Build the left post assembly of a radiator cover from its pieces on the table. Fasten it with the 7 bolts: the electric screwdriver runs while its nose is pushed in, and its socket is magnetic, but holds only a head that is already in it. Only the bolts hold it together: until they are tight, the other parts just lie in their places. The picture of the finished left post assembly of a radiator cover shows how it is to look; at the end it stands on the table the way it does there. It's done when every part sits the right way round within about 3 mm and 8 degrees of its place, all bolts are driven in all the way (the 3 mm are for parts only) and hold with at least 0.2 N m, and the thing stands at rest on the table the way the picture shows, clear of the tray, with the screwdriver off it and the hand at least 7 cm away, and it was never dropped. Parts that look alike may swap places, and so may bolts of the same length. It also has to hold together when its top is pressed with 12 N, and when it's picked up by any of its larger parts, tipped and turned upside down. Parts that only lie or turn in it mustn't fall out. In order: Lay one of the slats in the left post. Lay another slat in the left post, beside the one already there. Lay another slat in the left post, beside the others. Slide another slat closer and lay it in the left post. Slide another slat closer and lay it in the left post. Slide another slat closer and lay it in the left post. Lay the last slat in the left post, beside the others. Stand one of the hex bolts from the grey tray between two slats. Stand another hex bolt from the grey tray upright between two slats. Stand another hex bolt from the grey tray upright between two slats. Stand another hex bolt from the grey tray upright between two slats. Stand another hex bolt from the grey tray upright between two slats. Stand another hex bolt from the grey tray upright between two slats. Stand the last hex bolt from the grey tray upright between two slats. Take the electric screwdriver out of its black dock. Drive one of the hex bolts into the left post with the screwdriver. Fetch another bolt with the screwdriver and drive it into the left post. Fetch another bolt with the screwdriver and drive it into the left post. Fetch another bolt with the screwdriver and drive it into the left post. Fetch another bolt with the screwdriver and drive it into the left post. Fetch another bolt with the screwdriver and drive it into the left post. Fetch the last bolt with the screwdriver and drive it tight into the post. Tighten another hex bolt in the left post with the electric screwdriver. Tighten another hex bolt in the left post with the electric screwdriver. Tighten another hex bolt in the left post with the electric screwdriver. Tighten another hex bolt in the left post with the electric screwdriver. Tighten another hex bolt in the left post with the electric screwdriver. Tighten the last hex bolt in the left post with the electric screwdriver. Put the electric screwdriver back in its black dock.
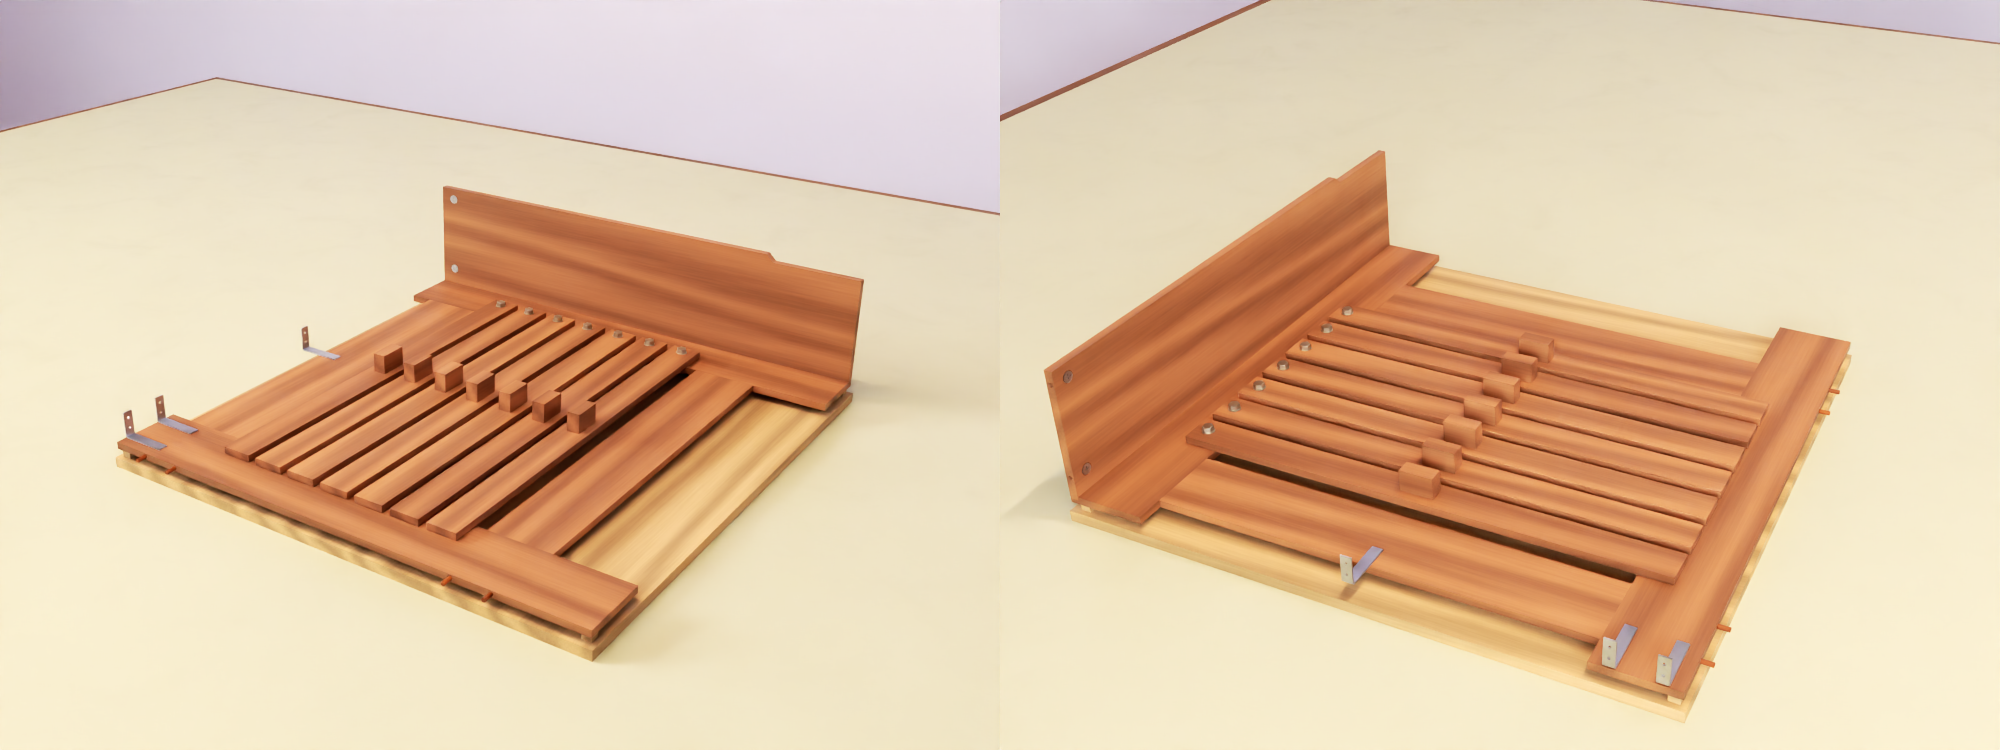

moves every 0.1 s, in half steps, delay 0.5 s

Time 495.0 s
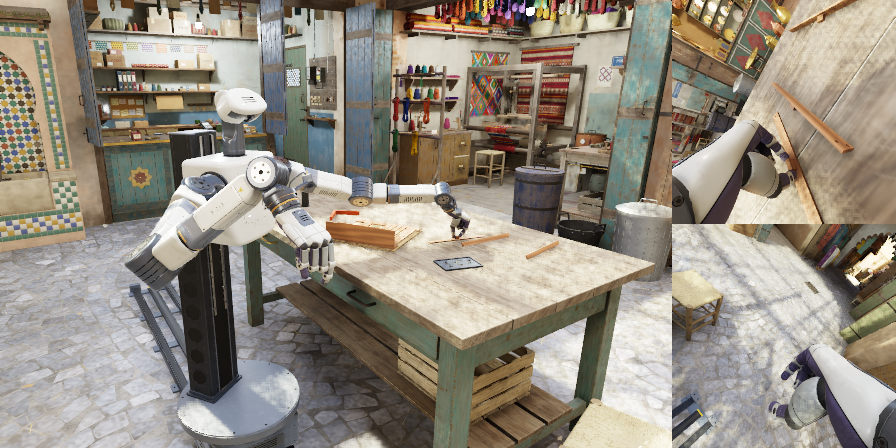C516 R488587465500600500578500437021t515522625i515572625m507543575r490540566l479539559e401587485 L626645710492596526405501468005t515467624i515438625m507457574r490460565l479461559e524595694

Lm500500497r500500497l500500498
Lm500500497l500499498
L500496500m500500497r499499498l500499498
L500490500m500500497
L500482500r500499499l500499499
L500476500m500499498r500499499l500499499
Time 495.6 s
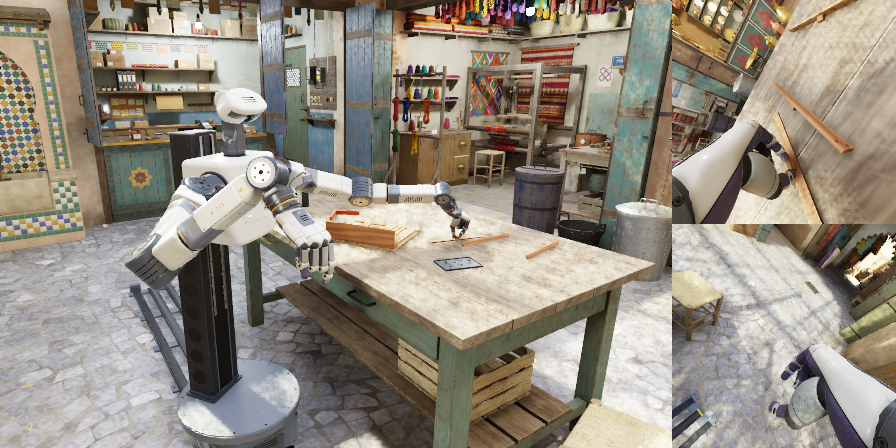C516 R488587465500600500578500437021t515522625i515572625m507543575r490540566l479539559e401587485 L626645710492596526405501468004t515467624i515439625m507457568r491460560l479460554e524595694

L500468500
L500468498r500499499
L500480498r500499499
hold
Lr499499499
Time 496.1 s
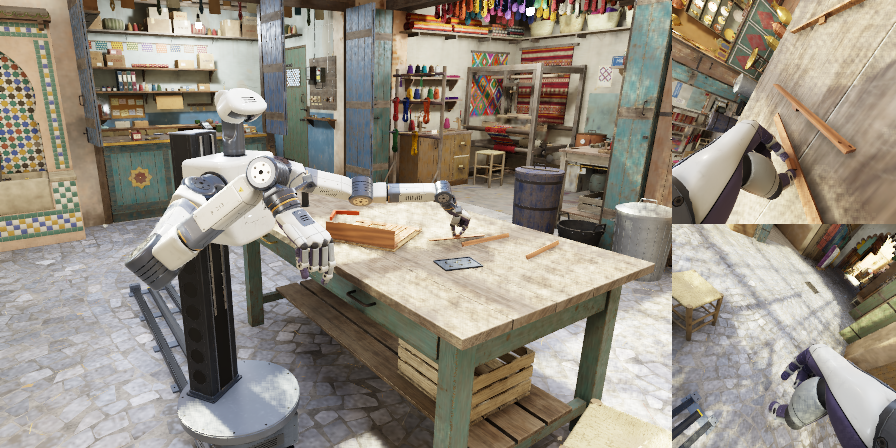C516 R488587465500600500578500437021t515522625i515572625m507543575r490540566l479539559e401587485 L626642710492596526405501468004t515466624i515438625m507456564r490459557l479459552e524594695

hold
L500500500
hold
hold
hold
hold
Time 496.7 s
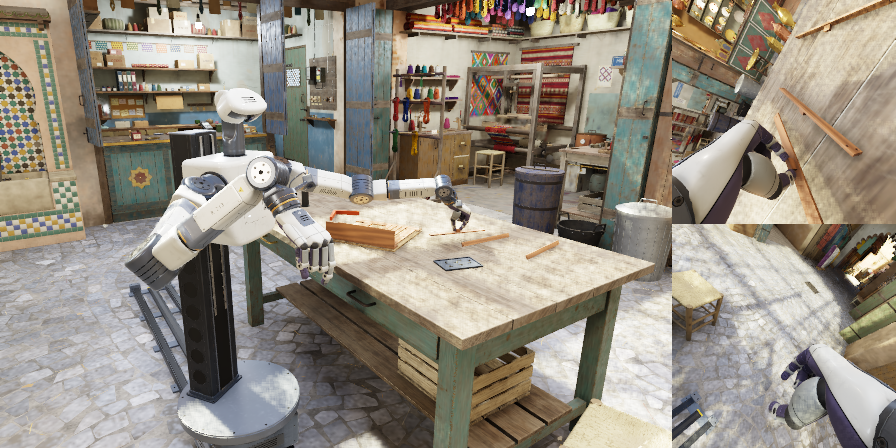C516 R488587465500600500578500437021t515522625i515572625m507543575r490540566l479539559e401587485 L626637709492596526405501468004t515466624i515438625m507455563r490457556l478458551e524593696

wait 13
Li502511497
hold
hold
hold
hold
hold
hold
hold
hold
hold
hold
hold
L500498500t500491498i501510497
L500484502t500492498i501509497
L500466502t500493498i501508497
L500444502i501507498
L500428500t501493498
L500426500
L500434500i501507498e506464502
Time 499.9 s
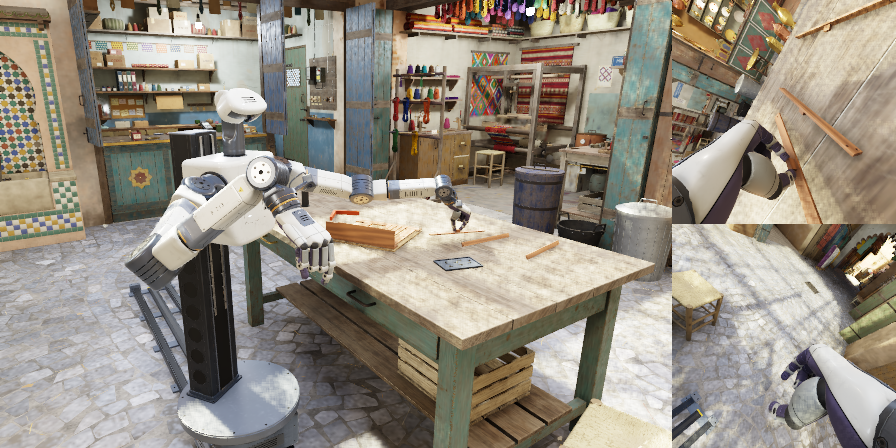C516 R488587465500600500578500437021t515522625i515572625m507543575r490540566l479539559e401587485 L626637709492596526405501468005t515467624i516439625m507455563r490457556l478458551e524592696

L500448500r500500501
L500464500m500500501
L500482500
hold
Ll500500501
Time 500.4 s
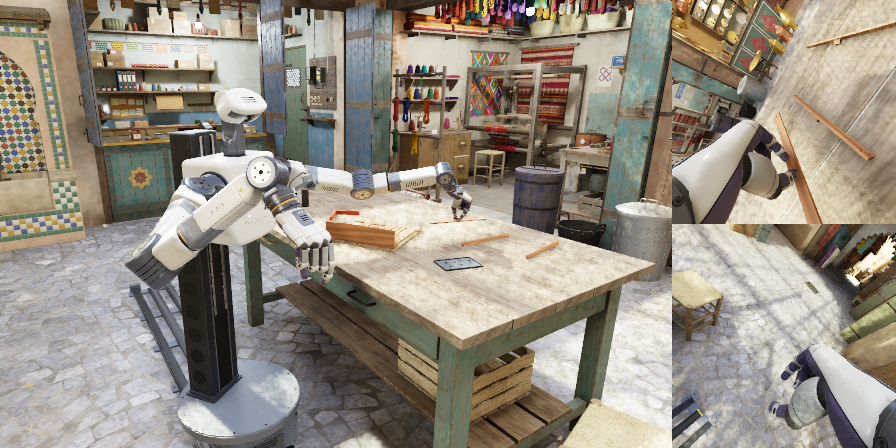C516 R488587465500600500578500437021t515522625i515572625m507543575r490540566l479539559e401587485 L626623710492596526405501468005t515467624i515438625m507455563r490457556l478458551e525587697

Lt501494498i501506498
hold
hold
B499501500
Lt500494499 B492505500
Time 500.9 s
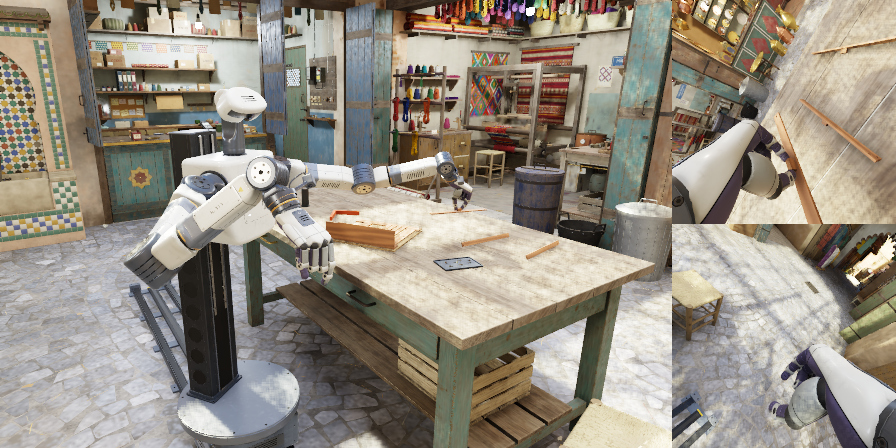C516 R488587465500600500578500437021t515522625i515572625m507543575r490540566l479539559e401586485 L626615710492596526405501468005t515467624i515438625m507456564r490458557l478458551e526583697

B481512500
B470521500
B461527500
B454531500
B450534500
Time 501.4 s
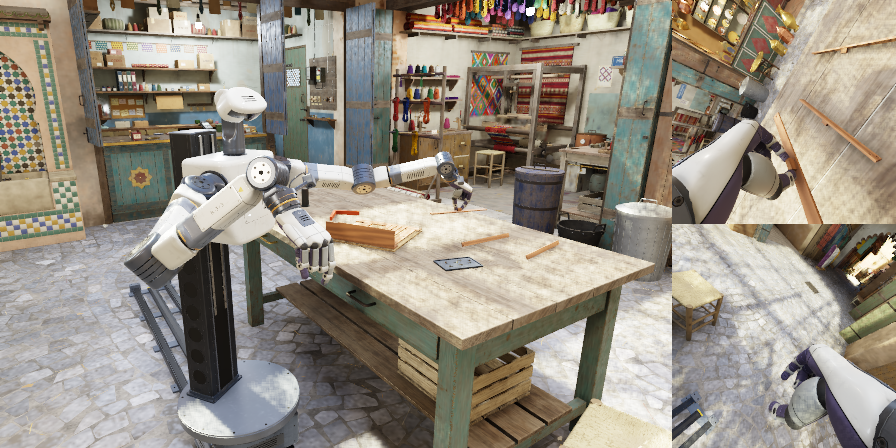C516 R488587465500600500578500437021t515522625i515572625m507543575r490540566l479539559e401586485 L626615710492596526405501468005t515467624i516438625m507456564r490457557l478458552e526583697

B449534500
B451533500
B458530500
B465524500
Lt501493498 B474517500
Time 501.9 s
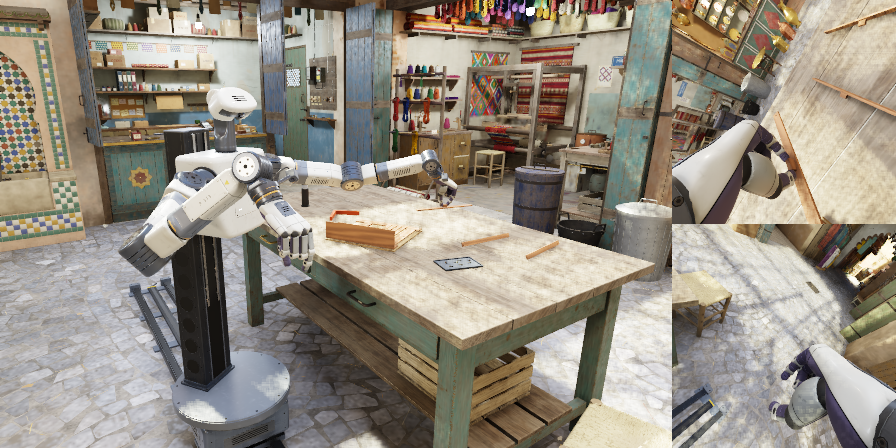C516 R476587485500600500578500437021t515522625i515572625m507543575r490540566l479539559e390586502 L614615730492596526405501468005t515467624i516438625m507456564r490457557l478458552e515583714

B486510500
hold
hold
hold
hold
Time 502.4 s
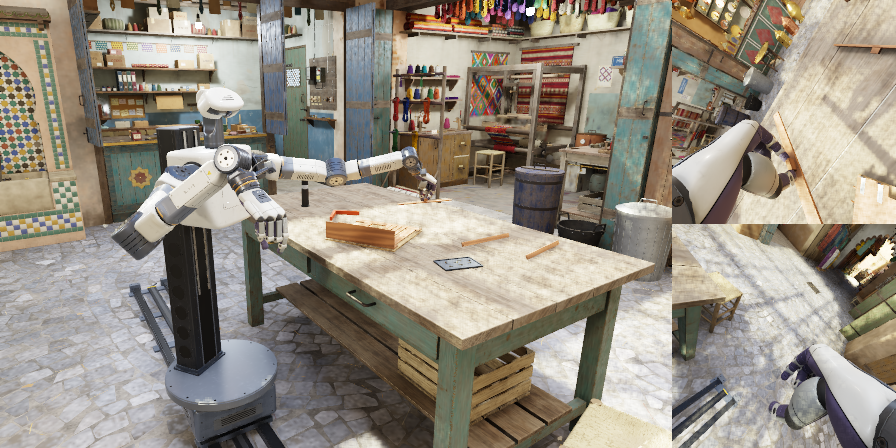C516 R461586509500600500578499437021t515522625i515572625m507543575r490540566l479539559e375586527 L599615755492596525405501468005t515467624i516438625m507456564r490457557l478458552e499583740

hold
hold
hold
hold
hold
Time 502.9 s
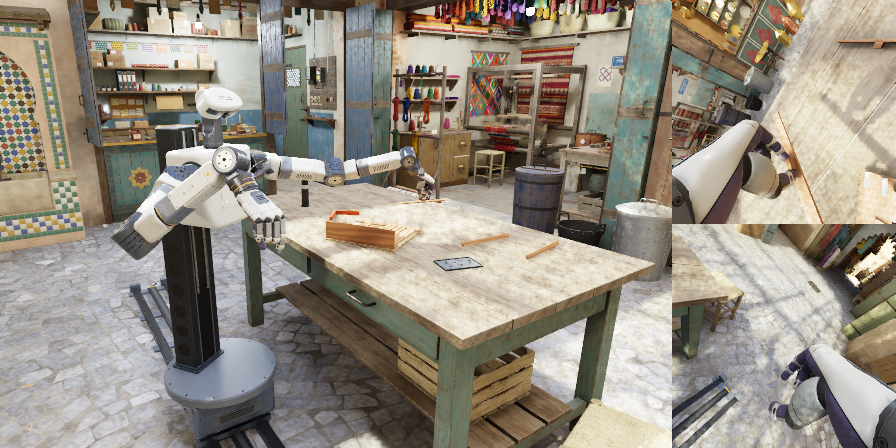C516 R460587510500600500578500437021t515522625i515572625m507543575r490540566l479539559e372586531 L598615755492596526405501468005t515467624i516438625m507455564r490457557l478458552e497583743

hold
hold
hold
hold
hold
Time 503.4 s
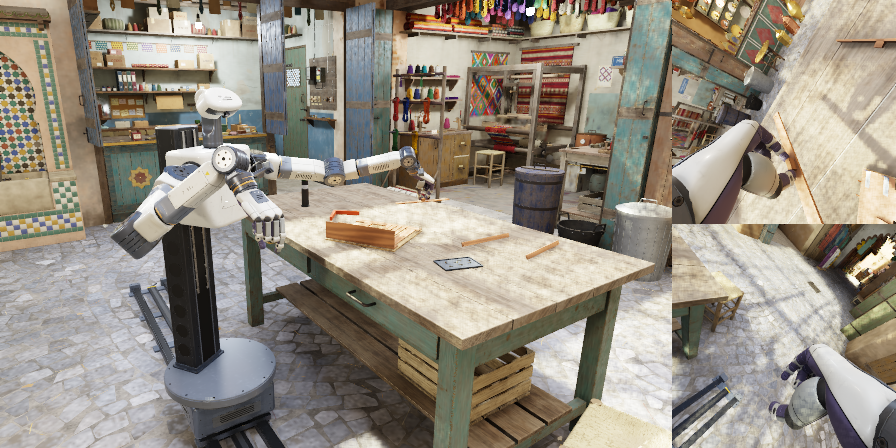C516 R460587511500600500578500437021t515522625i515572625m507543575r490540566l479539559e372586531 L598615756492596526405501468005t515467624i516438625m507455564r490457557l478458552e497583743

hold
L498500500500502500500
L494500498500506500500
L488500495500514500500
L478502493498522500500
L470502491498530500500
L467502488498534500500
L467502486498536502500
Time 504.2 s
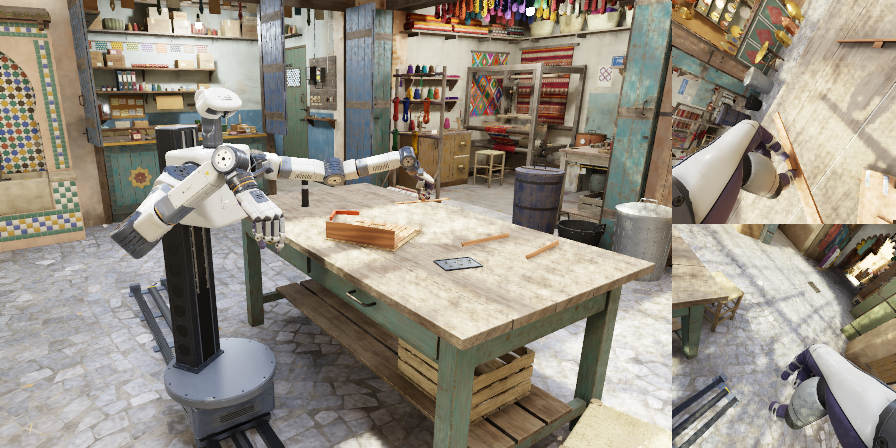C516 R459587511500600500578500437021t515522625i515572625m507543575r490540566l479539559e372586531 L597615756492596526405501469005t515467624i516438625m507455564r490457557l478458552e497583744

L467500484498538502500
L467500486498538500500
L465500486498538500500
L465500486498538500500
L465500486498538502500
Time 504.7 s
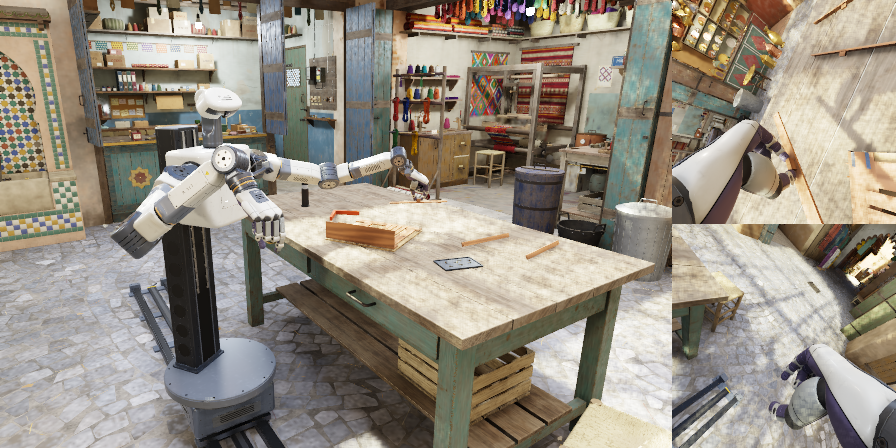C516 R459587511500600500578500437021t515522625i515572625m507543575r490540566l479539559e372586531 L591615753499596526400501492005t515467624i516438625m507455564r490457557l478458552e491590755

L467500486498538502500
L467500486498538500500
L467500486498536500500
L467500488498536502500
L467500488498538502500
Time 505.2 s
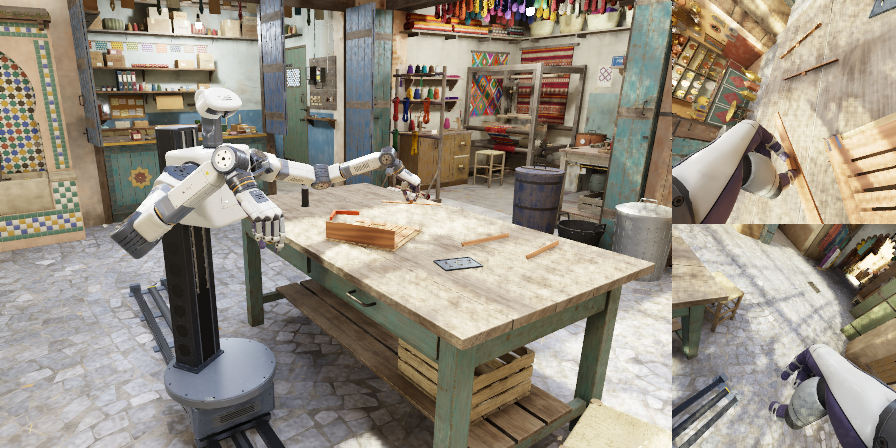C516 R459587511500600500578500437021t515522625i515572625m507543575r490540566l479539559e372586531 L583615750507597525403501526005t515467624i516438625m507455564r490457557l478458552e482593767

L467500488498538500500
L465502488498536500500
L465502488498536500500
L465502488500538500500e483488519
L467500488500538500500
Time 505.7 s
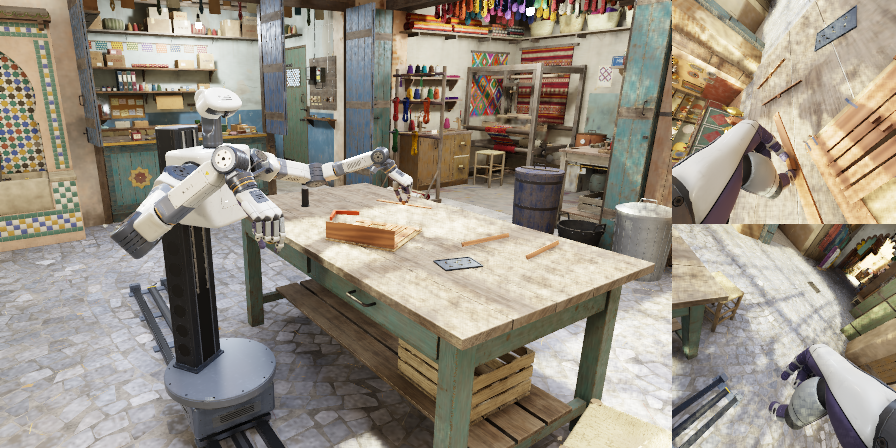C516 R459587511500600500578500437021t515522625i515572625m507543575r490540566l479539559e372586531 L574615746514597520418500557005t515467624i516438625m507455564r490457557l478458552e475592775

L467500486500538502500
L467500486498536502500
L467502488498536500500
L467502488500538500500
L467502488500538500500
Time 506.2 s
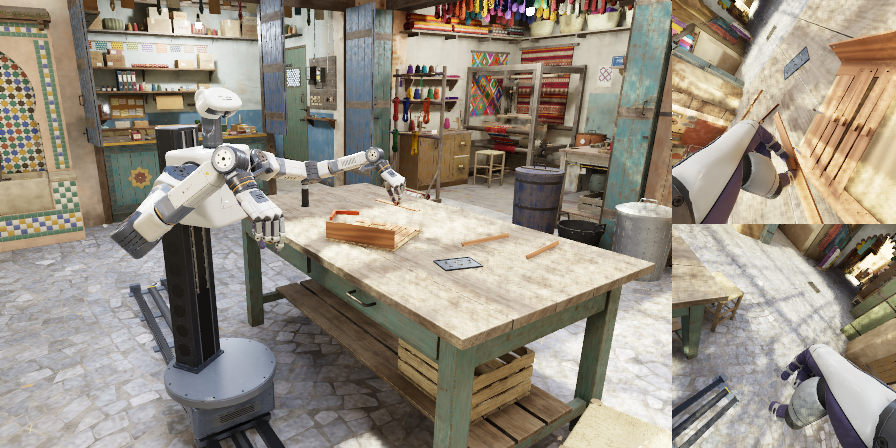C516 R459587511500600500578500437021t515522625i515572625m507543575r490540566l479539559e372586531 L565616743521597514441501581005t515467624i516438625m507455564r490457557l478458552e469590781

L467500486500538500500
L467500488500536500500
L467500488500536500500
L467502488500538500500
L467502486500538500500
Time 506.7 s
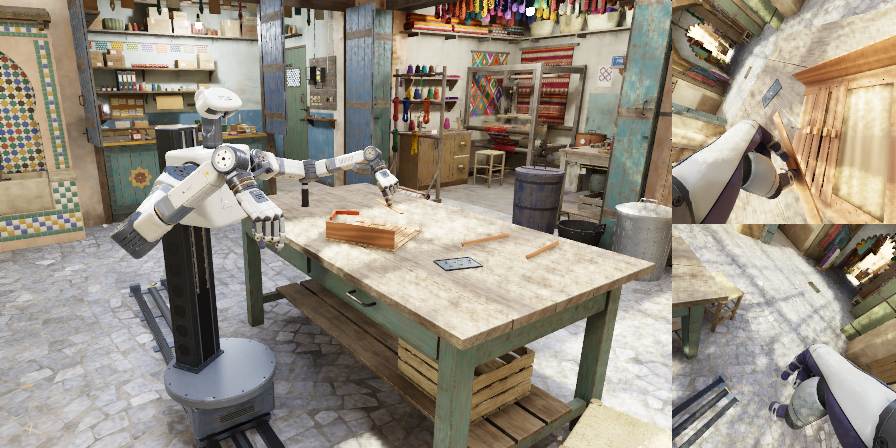C516 R459587511500600500578500437021t515522625i515572625m507543575r490540566l479539559e372586531 L556616739524597506471501596005t515467624i516438625m507455564r490457557l478458552e467589784

L467502486500538500500
L467502486500536500500
L467504486500536500500
L469508486500538500500
L471518489500536500500
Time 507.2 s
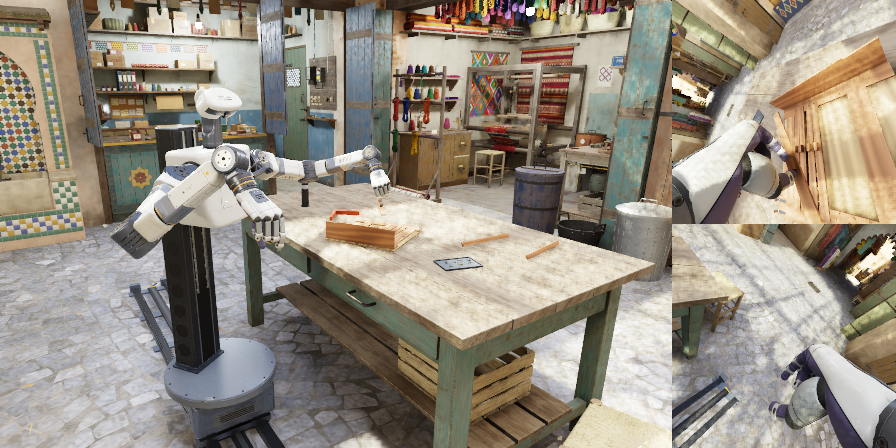C516 R459587511500600500578500437021t515522625i515572625m507543575r490540566l479539559e372586531 L548616736526597498505501600005t515467624i516438625m507455564r490457557l478458552e466590784

L474530491500532500500
L478544493500524500500e496508500
L488554497500514500500
L494558500
L498562500
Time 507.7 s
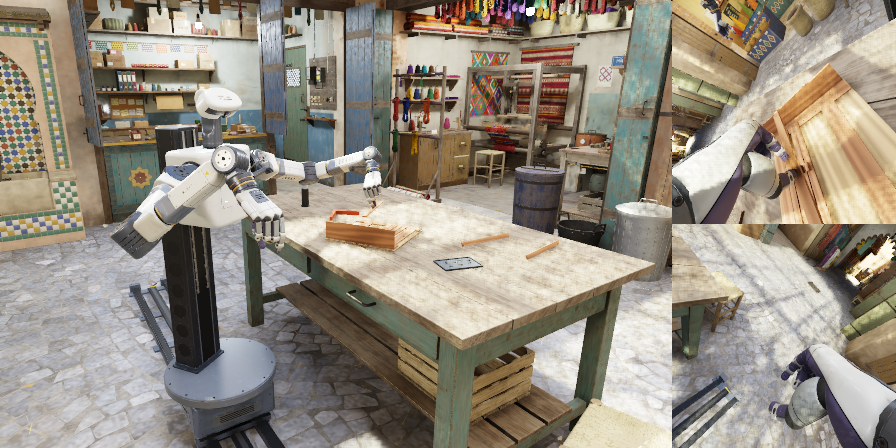C516 R459587511500600500578500437021t515522625i515572625m507543575r490540566l479539559e372586531 L540617732525596491534500594005t515467624i516438625m507455564r490457557l478458552e467591783

L500556500
L500546500
L500530500
L500514500
hold
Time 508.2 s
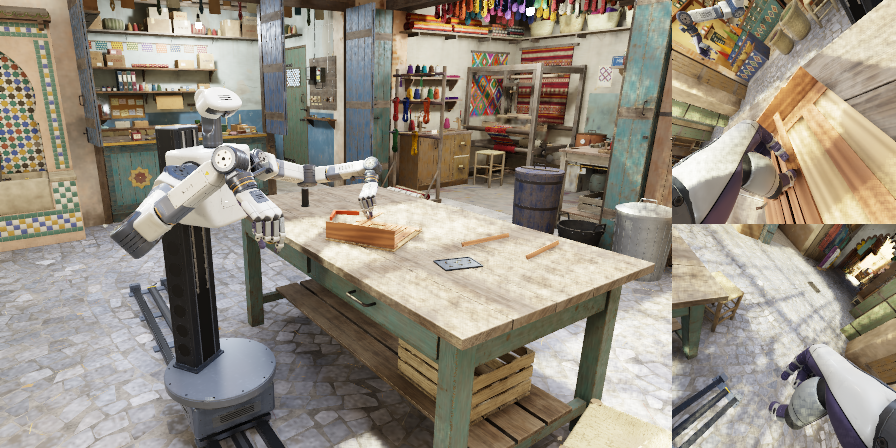C516 R459587511500600500578500437021t515522625i515572625m507543575r490540566l479539559e372586531 L535630730523596486551500586005t515467624i516438625m507455564r490457557l478458552e466594783

hold
hold
hold
hold
hold
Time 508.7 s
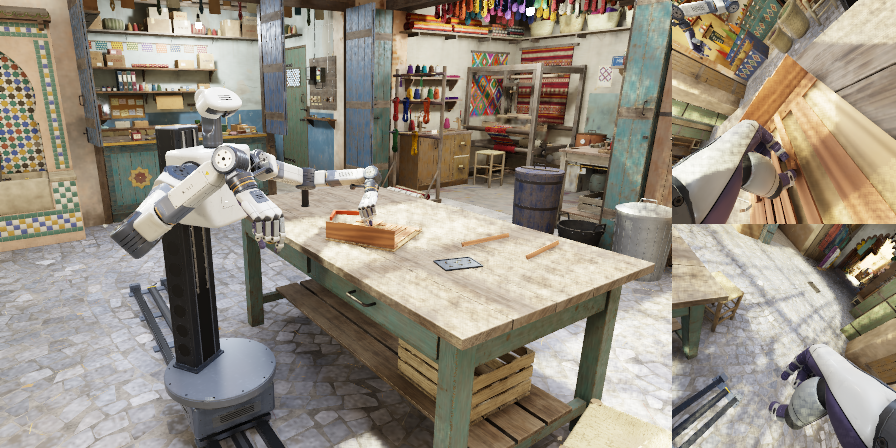C516 R459587511500600500578500437021t515522625i515572625m507543575r490540566l479539559e372586531 L535638731523596486550500586005t515467624i516438625m507455564r490457557l478458552e465598782

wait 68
L500502498
L500506496t502493498
L500508496
L500510498
L500510500t500494499
L500510500i501506499
L500506500t500494498
L500506500
hold
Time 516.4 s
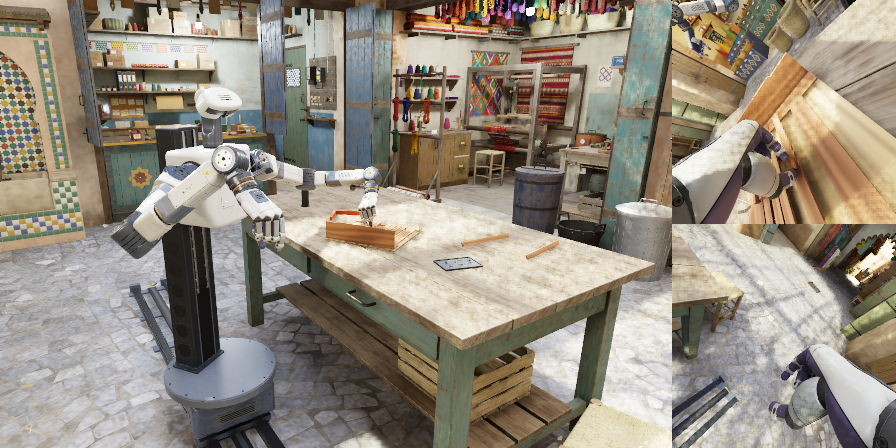C516 R459587511500600500578500437021t515522625i515572625m507543575r490540566l479539559e372586531 L535640730523596486550500586005t516467624i516438625m507455564r490457557l478458552e465598782

hold
hold
hold
hold
hold
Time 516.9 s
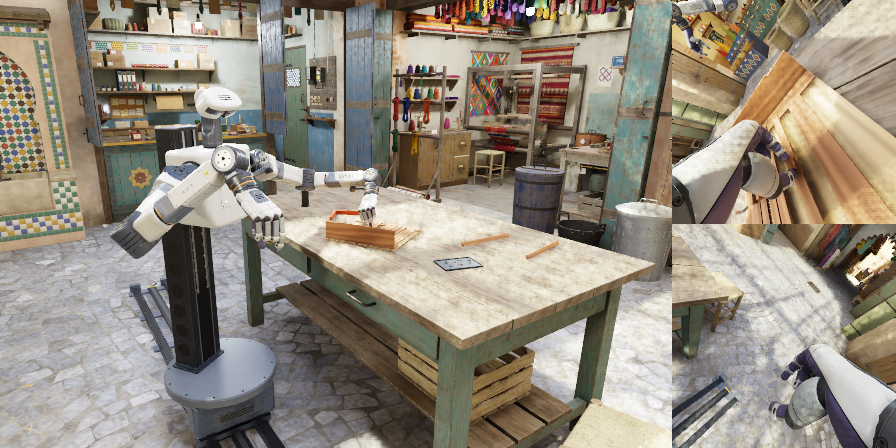C516 R459587511500600500578500437021t515522625i515572625m507543575r490540566l479539559e372586531 L535641730523596486550500586005t516467624i516438625m507455564r490457557l478458552e465599782

hold
hold
hold
hold
Lt500494499
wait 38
Li501507498
hold
hold
hold
hold
hold
Lt500494498
hold
hold
hold
hold
hold
hold
hold
hold
hold
hold
hold
hold
L504504498
L508504498
L508504498
L504504498
L502504498
L504504500
hold
L502504500
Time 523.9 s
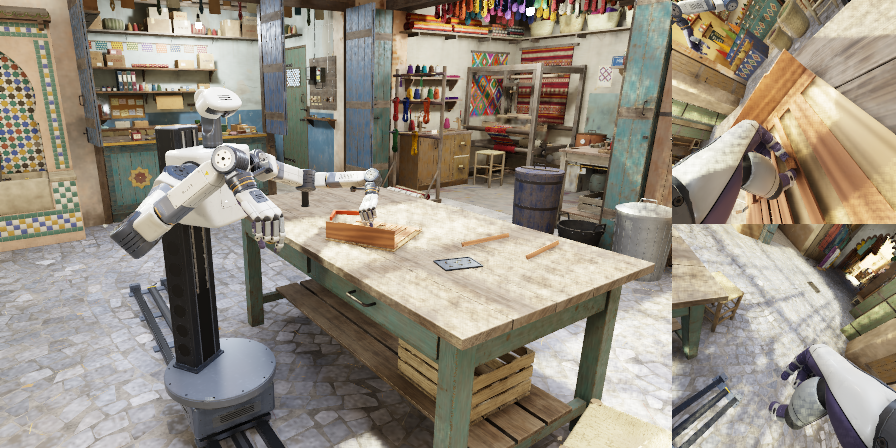C516 R459587511500600500578500437021t515522625i515572625m507543575r490540566l479539559e372586531 L536641730523596486550501586005t516467624i516438625m507455564r490457557l478458552e465599781

hold
hold
hold
hold
hold
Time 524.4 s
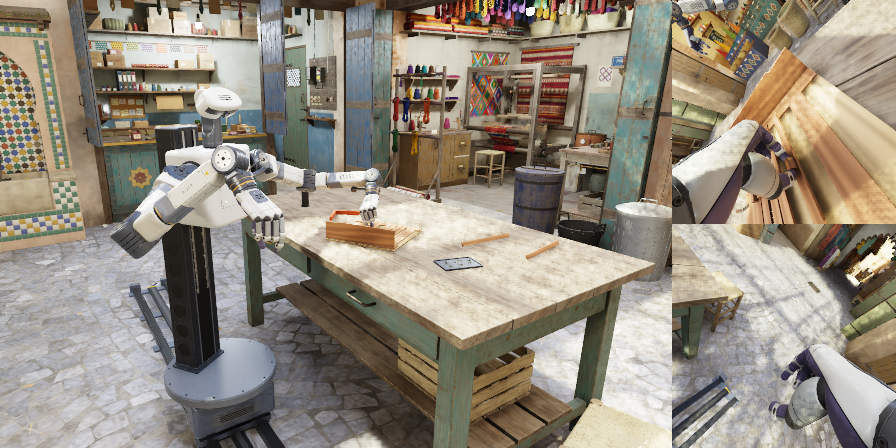C516 R459587511500600500578500437021t515522625i515572625m507543575r490540566l479539559e372586531 L537641729523596486550500586005t516467624i516438625m507455564r490457557l478458552e466600780

hold
hold
Lt499494499
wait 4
Lt500494498
hold
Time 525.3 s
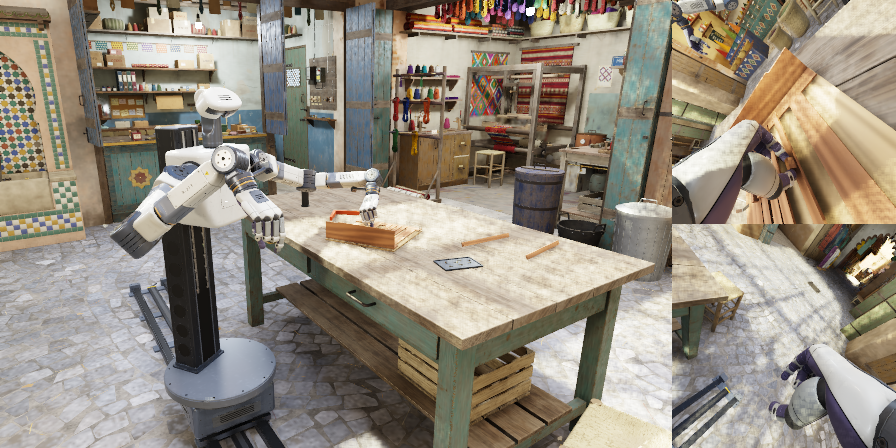C516 R459587511500600500578500437021t515522625i515572625m507543575r490540566l479539559e372586531 L537641729523596486550500586005t516467624i516438625m507455564r490457557l478458552e466600780

hold
hold
hold
hold
hold
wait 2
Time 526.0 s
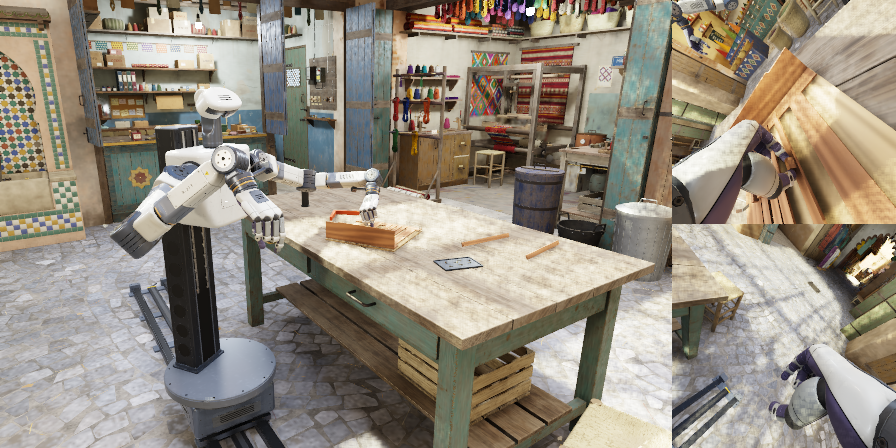C516 R459587511500600500578500437021t515522625i515572625m507543575r490540566l479539559e372586531 L537641729523596486550500586005t515467624i516438625m507455564r490457557l478458552e466600780

hold
hold
hold
hold
hold
hold
hold
hold
hold
hold
hold
hold
hold
hold
hold
hold
hold
hold
hold
hold
hold
hold
hold
hold
hold
hold
hold
hold
hold
hold
hold
Lt501494499
hold
hold
hold
hold
hold
hold
hold
hold
hold
hold
hold
hold
hold
hold
hold
hold
hold
hold
hold
hold
hold
hold
hold
hold
hold
hold
hold
hold
hold
Lt500494498
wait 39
Lt500495499
hold
hold
hold
hold
hold
hold
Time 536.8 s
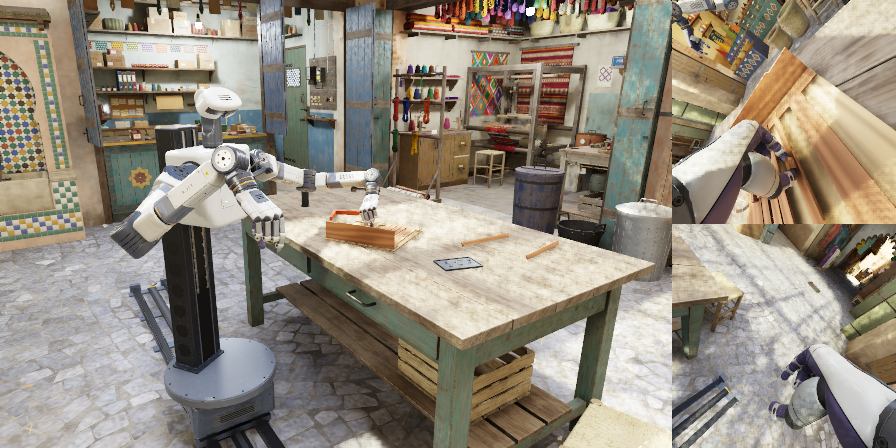C516 R459587511500600500578500437021t515522625i515572625m507543575r490540566l479539559e372586531 L537641729523596486550500586005t516467624i516438625m507455564r490457557l478458552e466600780

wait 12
L498502502
L496502502
L494502504
Lt500497499i500503499
L498502502t501500500i500500501
Lt501502500i500498500
Lt500504500i500496500
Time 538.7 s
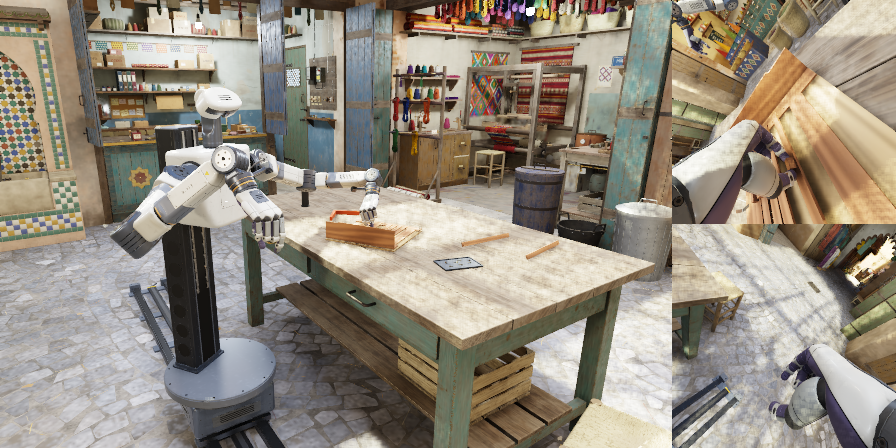C516 R459587511500600500578500437021t515522625i515572625m507543575r490540566l479539559e372586531 L536641729523596486550500586005t515467624i516438625m507455564r490457557l478458552e466600781

Lt500505500i500496499
hold
L500500500t501504500i500499500
hold
Lt501508500i500495500m500501505r500500503l500500502
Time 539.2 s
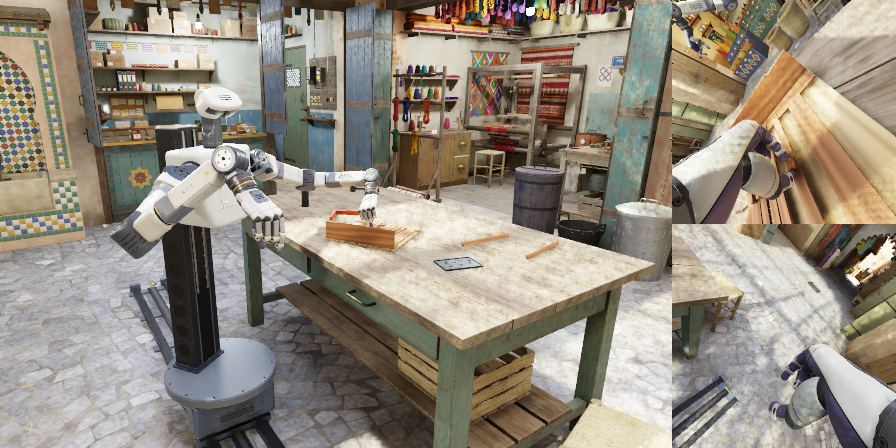C516 R459587511500600500578500437021t515522625i515572625m507543575r490540566l479539559e372586531 L536641730523596486550500586007t515468624i515437626m507455564r490457557l478458552e465599781

Lt501509500m499500506r500500504l501503503
Lt500509500m499500506r500501503l501501503
Lt500505501m500500505r500501502
L500498500m500500502r500502504l500500502
L500492500t500500501m500500502r500501505
L502486500t500498500m500500502r500501503l500500502
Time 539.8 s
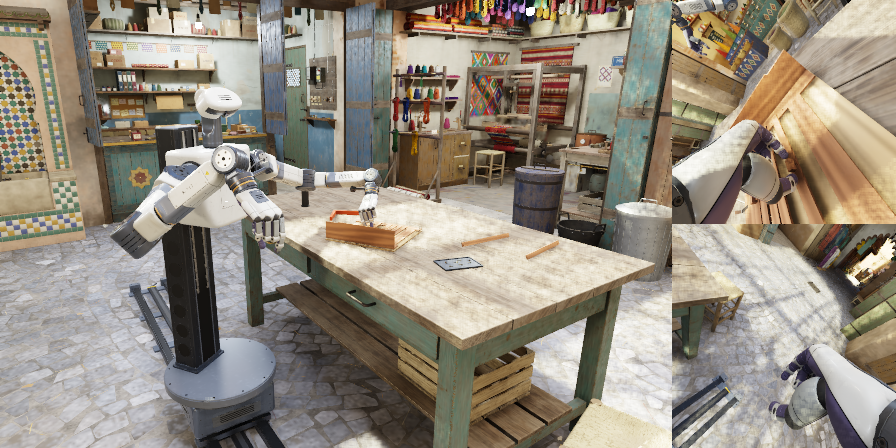C516 R459587511500600500578500437021t515522625i515572625m507543575r490540566l479539559e372586531 L536641730523596486550500586015t515474624i515432625m507456565r490458558l478458552e465599781

L500478500t500496500r500500502l500500502
L500472500
L500470500
L500476500l501500501
hold
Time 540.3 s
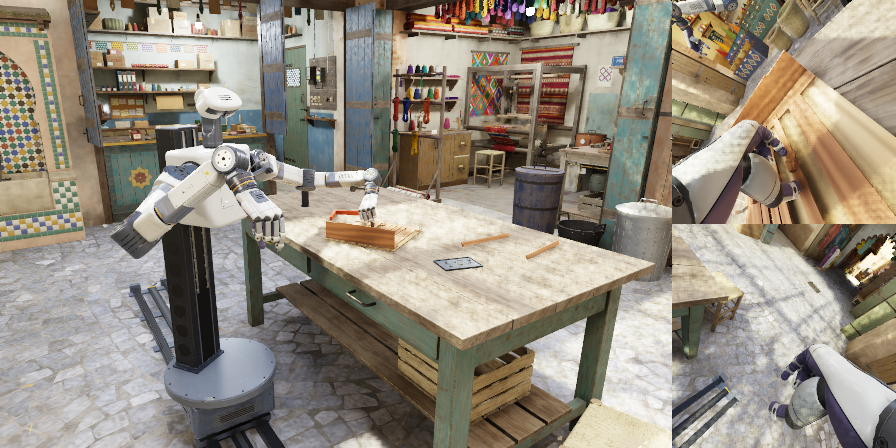C516 R459587511500600500578500437021t515522625i515572625m507543575r490540566l479539559e372586531 L536641730523596486550500586025t515483625i515428625m506456572r490460564l478460557e465599781

Ll501501501
hold
hold
hold
hold
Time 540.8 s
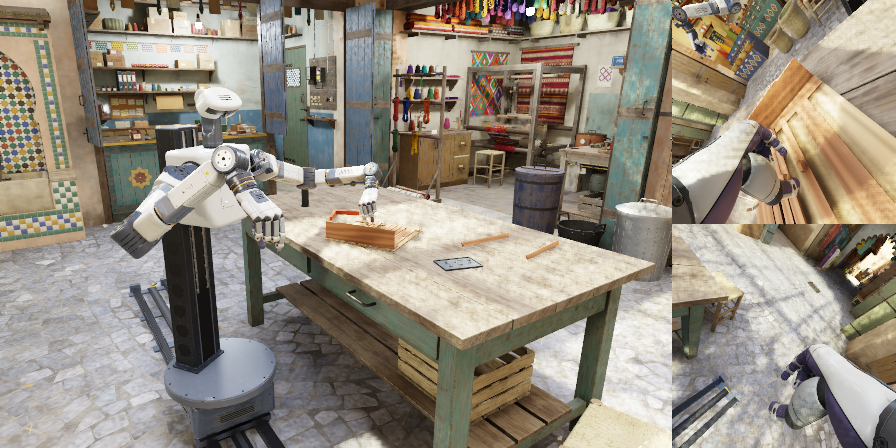C516 R459587511500600500578500437021t515522625i515572625m507543575r490540566l479539559e372586531 L536634730523596486550500586021t516479625i515428625m506456574r490460566l478460559e466597782

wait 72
L500502500
L500506500500496500500
L498510500500494500500
L498510500500494500500
L498512502500494500500
L500520502
L500526500
L500524500e500502500
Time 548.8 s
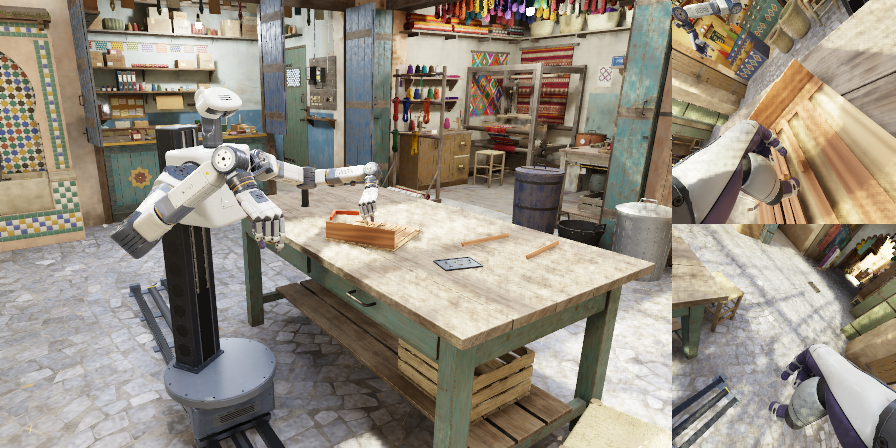C516 R459587511500600500578500437021t515522625i515572625m507543575r490540566l479539559e372586531 L536634730523596486550500587022t515479625i515428625m506456574r490460566l479461560e465597782

L500516500
L500506500
L498504500
hold
hold
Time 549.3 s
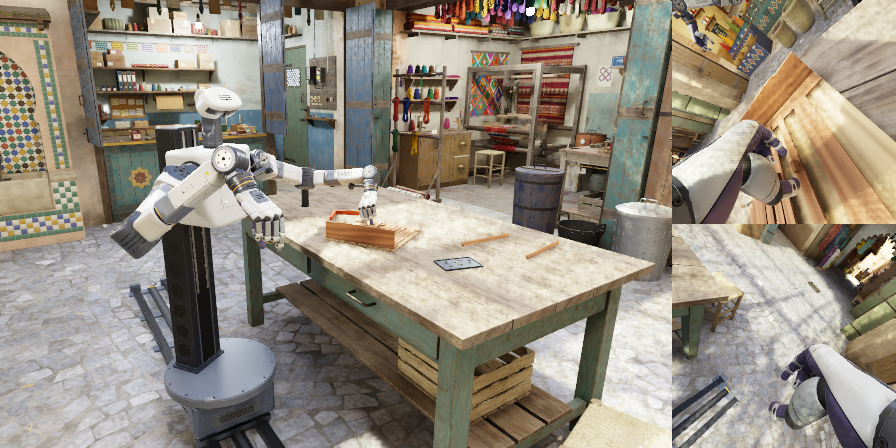C516 R459587511500600500578500437021t515522625i515572625m507543575r490540566l479539559e372586531 L535639730523596487546500589022t515479625i515428625m506456574r490460566l479461559e464598783

hold
Lt500499499
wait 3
L500498500
L500496500t500496500i500503500
hold
Li500503500
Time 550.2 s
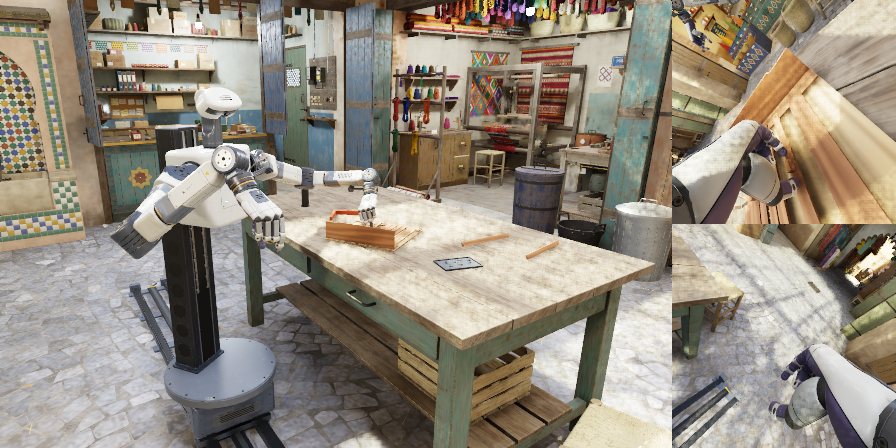C516 R459587511500600500578500437021t515522625i515572625m507543575r490540566l479539559e372586531 L535641730523596487546500589021t515478624i515428625m506456574r490460566l479461560e463598783

Lt500497500i500503500
Li500503500
Lt500497500i500503500
Li500503500
Lt500497500i500503500
Li500503500
Lt500497500i500503500
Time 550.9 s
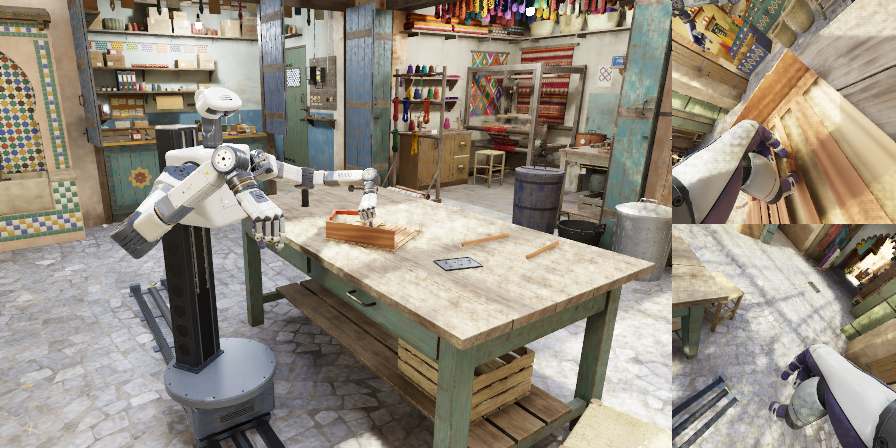C516 R459587511500600500578500437021t515522625i515572625m507543575r490540566l479539559e372586531 L535641730523596487546500589014t515473624i516432625m506456574r490460566l479461560e463597783

Lt500497500i500503500
Lt500500501i500504500
Lt500498499i500502499
Lt500493498i501507498m500500497r500500497l500500498
hold
Lm500500497r500500497l501500497
Lm500500497r500500497
Lm500500497l501500497
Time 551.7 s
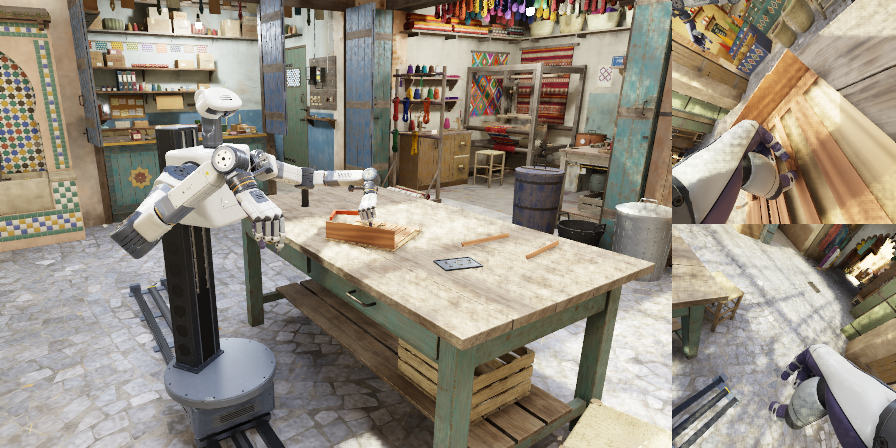C516 R459587511500600500578500437021t515522625i515572625m507543575r490540566l479539559e372586531 L535641730523596487546500589006t515469624i516439625m506456574r490460566l479461560e463597783

Lm500500497r500500497
Lm500500497l500500498
Lm500500497r500499498l500499498
Lr500499498
Lm500499498l500499499
Lr500499499
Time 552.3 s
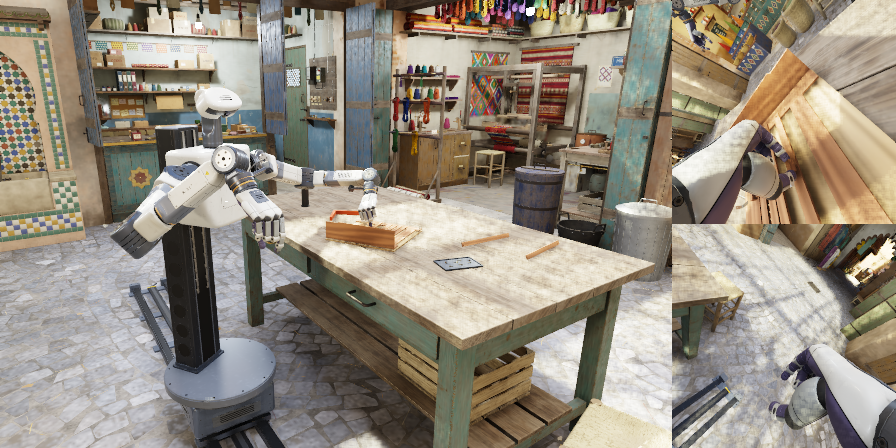C516 R459587511500600500578500437021t515522625i515572625m507543575r490540566l479539559e372586531 L535641730523596487546500589005t515467624i516440625m506456569r490460561l480461556e463597783

Ll499499499
Lr500499499
Lt501494499
L500498500
L500494500
L500490500500502500500
L500488500500504500500
L500492500500506500500
L498496500500508502500
